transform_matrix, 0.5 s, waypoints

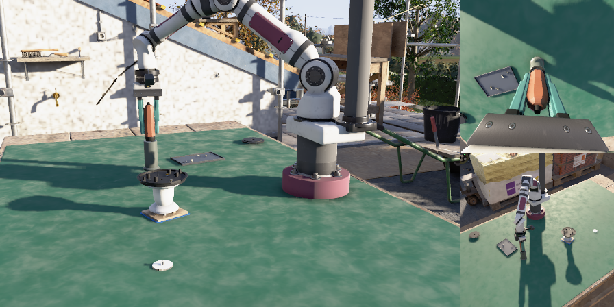R 358 -342 120, 0 -1 -100, 98 -22 0, 29. Camera 615 1044 391, -33 -91 -24, -94 34 -1
matrix: 0.218 0.976 -0.002 0.358 0.976 -0.218 -0.006 -0.342 -0.006 -0.001 -1.000 0.120; gripper: 0.029

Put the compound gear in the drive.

matrix: 0.206 0.979 -0.004 0.358 0.979 -0.206 -0.002 -0.342 -0.003 -0.004 -1.000 0.124; gripper: 0.044
